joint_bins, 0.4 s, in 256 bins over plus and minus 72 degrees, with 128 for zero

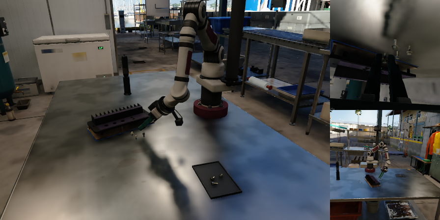R joints -44 47 116 -88 55 140, 372 122 39, 49 -50 -71, 70 72 -3, 11. Camera 518 965 480, -25 -88 -40, -96 29 -2

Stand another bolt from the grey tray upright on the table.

129 133 127 123 129 134 27
